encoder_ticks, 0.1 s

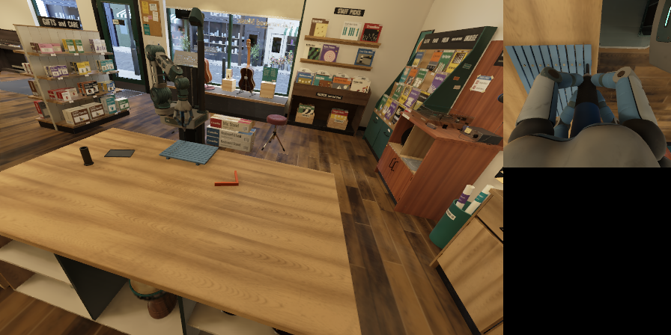R joints 5 -73 -10 137 0 54 -68, 316 209 166, 0 -1 -100, -72 70 -1, 25, tips 0 -23 156, 23 0 155, 0 22 156, -21 0 156. Torso joints 554. Base. Camera 1580 959 695, -84 -16 -51, -24 96 10
2101,1219,1935,3603,2052,2660,1272,25,0,-23,156,23,0,155,0,22,156,-21,0,156,554,0,0,2048

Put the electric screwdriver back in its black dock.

2102,1218,1926,3598,2052,2672,1272,11,-1,-8,148,-5,-2,138,-4,-3,142,5,-2,141,554,0,0,2048
